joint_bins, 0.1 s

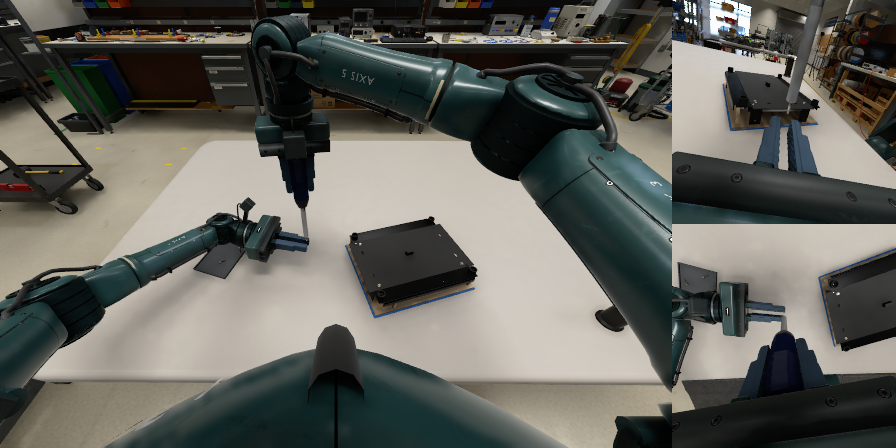R joints 99 -2 -84 66 -84 99 59, 481 68 1023, -1 0 -100, 17 -99 -1, 29. L joints 50 35 -70 63 -25 73 -109, 481 79 848, -17 -98 -7, -99 17 0, 10. Torso joints 357. Base. Head 0 45. Camera 111 0 1288, 71 0 -71, 0 -100 0

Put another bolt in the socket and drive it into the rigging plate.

129 129 128 129 128 129 128 0 128 128 128 126 128 130 128 24 128 128 128 128 128 128
